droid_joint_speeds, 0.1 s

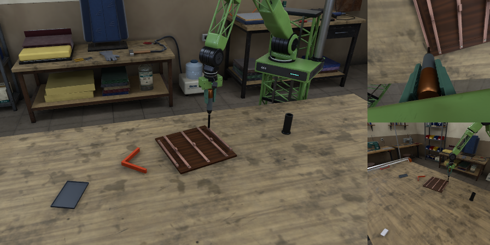R joints 6 42 109 1 27 111, 815 -73 173, 1 1 -100, 88 -48 0, 30. Torso joints 700. Base. Camera 2019 680 874, -69 -53 -50, -60 80 -1

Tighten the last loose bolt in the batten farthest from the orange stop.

[0.00, 0.02, -0.02, 0.01, 0.00, -0.01, 0.81, 0.000, 0.000, 0.000, 0.00]
